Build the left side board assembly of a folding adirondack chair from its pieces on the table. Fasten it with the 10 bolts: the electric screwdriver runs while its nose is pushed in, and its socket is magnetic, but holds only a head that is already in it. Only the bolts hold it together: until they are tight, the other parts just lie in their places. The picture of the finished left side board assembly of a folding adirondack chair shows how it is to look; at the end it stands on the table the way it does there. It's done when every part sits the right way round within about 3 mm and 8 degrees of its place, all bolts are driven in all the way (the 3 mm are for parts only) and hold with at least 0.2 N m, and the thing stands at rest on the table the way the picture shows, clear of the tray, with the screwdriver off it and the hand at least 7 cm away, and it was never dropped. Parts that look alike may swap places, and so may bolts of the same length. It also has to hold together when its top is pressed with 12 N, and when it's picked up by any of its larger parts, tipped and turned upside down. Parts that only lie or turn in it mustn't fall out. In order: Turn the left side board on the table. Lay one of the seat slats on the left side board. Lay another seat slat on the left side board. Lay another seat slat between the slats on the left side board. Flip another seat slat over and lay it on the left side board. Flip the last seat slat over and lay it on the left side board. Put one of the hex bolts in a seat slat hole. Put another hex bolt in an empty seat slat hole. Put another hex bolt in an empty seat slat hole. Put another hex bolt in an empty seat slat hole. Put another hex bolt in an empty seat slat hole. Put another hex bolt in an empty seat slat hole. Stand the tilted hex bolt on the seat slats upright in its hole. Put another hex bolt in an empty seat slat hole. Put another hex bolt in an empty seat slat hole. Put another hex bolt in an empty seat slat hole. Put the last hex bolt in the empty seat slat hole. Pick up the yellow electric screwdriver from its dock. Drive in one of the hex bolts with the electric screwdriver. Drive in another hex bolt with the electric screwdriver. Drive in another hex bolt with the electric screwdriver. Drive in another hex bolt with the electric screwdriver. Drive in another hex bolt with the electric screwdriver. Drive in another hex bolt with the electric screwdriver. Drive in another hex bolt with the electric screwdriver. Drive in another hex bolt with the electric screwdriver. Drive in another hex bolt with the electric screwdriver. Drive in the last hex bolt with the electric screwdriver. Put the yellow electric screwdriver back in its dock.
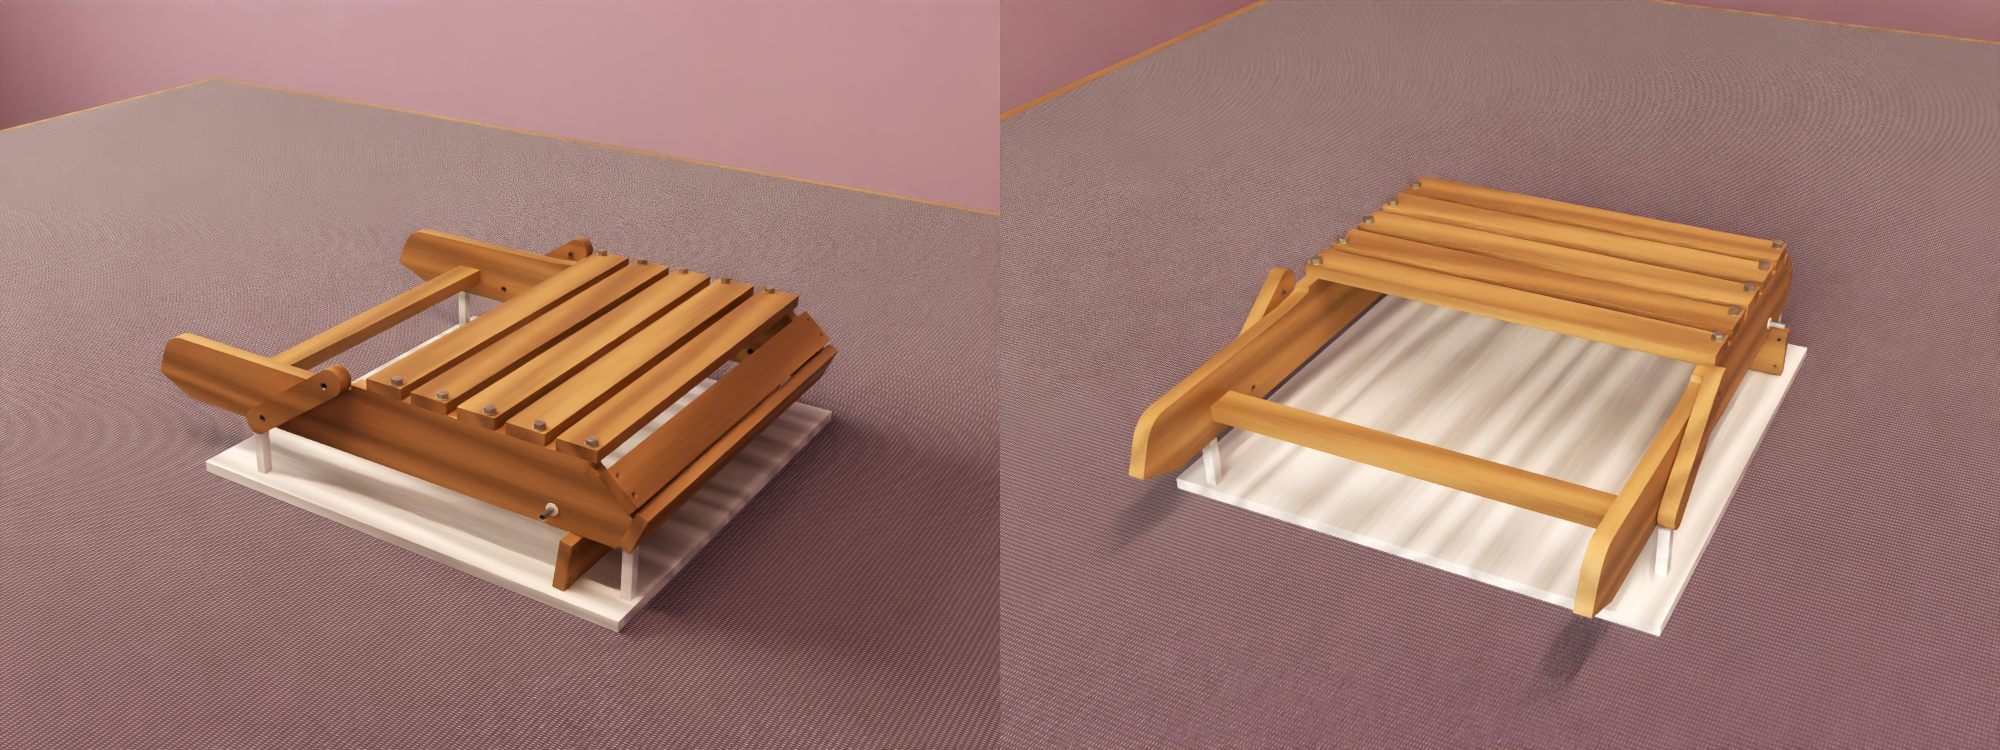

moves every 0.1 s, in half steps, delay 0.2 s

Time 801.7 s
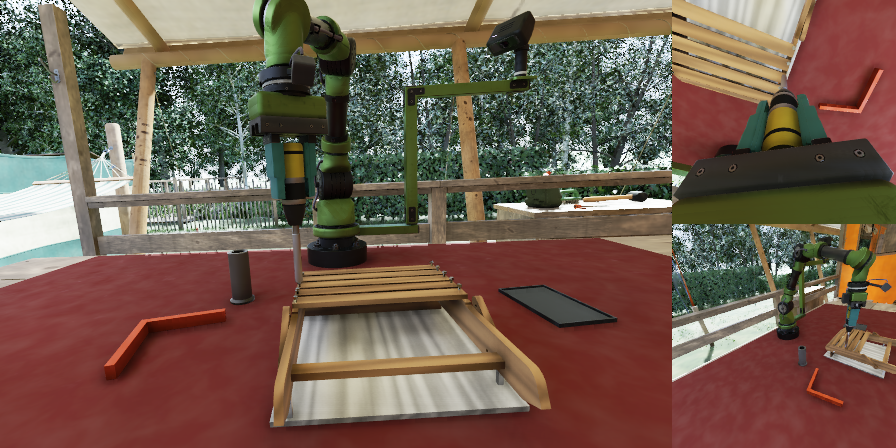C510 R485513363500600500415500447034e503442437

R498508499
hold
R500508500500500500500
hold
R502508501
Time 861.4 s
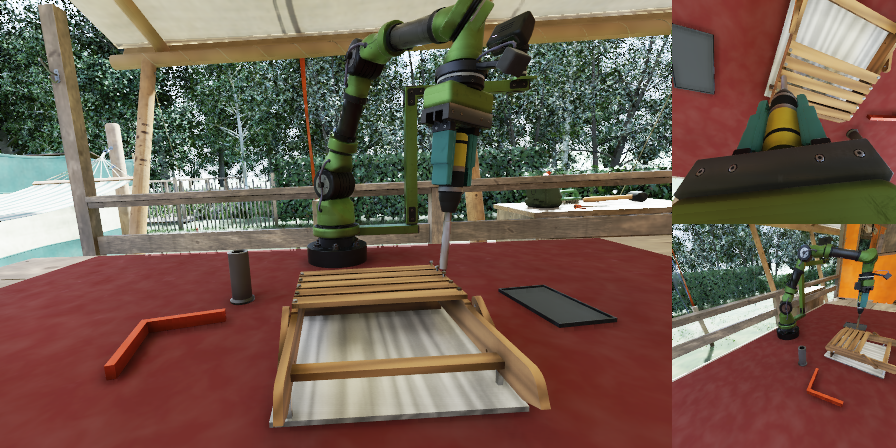C510 R542512368490599494416489448033e519442443

hold
hold
hold
hold
hold
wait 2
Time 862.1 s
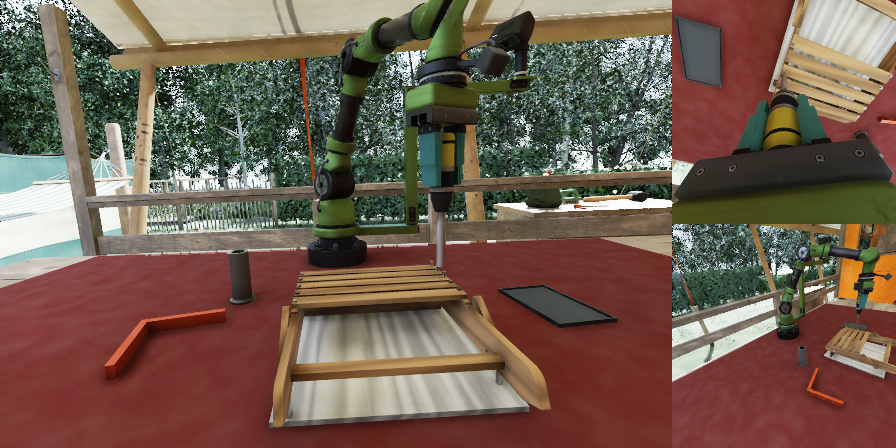C510 R539511369500600500415500447034e516441442

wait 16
R500500500
R504502495
R505504491
R504506493
R501506498
R500504500
R500502500
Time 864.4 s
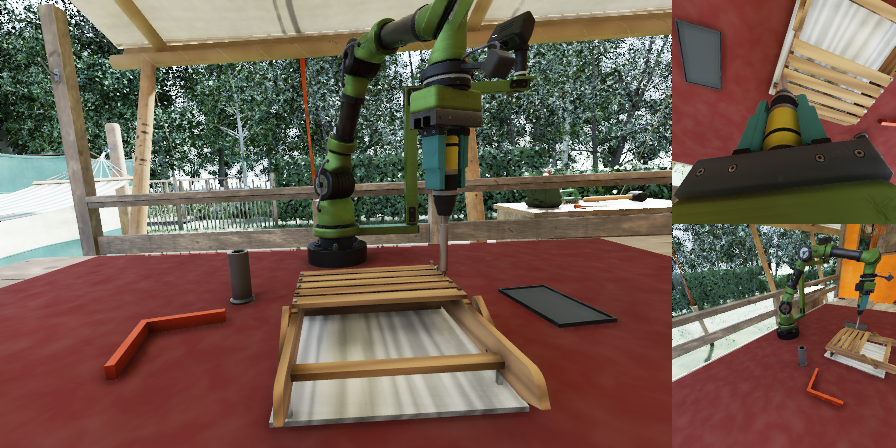C510 R540513368500600500415500447034e517442441

R500504500
R498502499
R497502501
R497504501
hold
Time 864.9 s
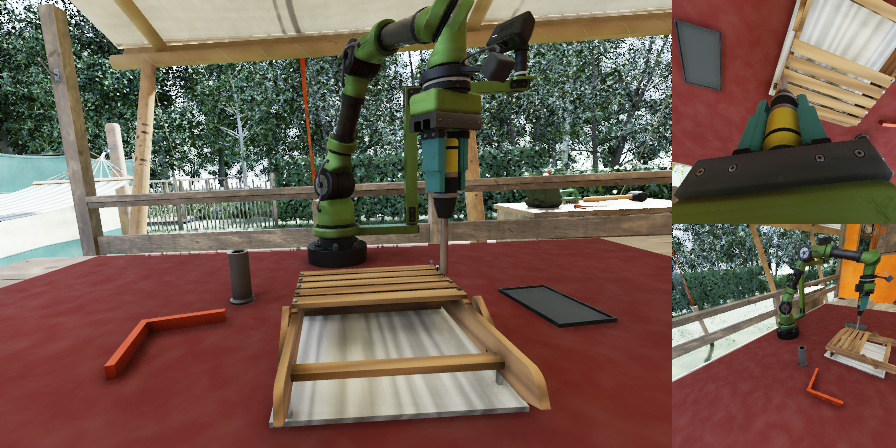C510 R540513368500600500415500447034e517442441

R500506500
hold
R500506500
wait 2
R499506502
hold
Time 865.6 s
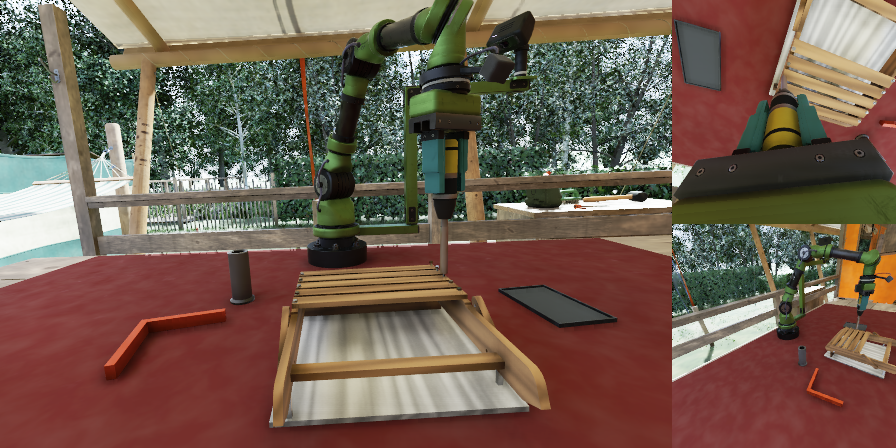C510 R540514368500600500415500447034e517442441

R500506500
hold
hold
hold
hold
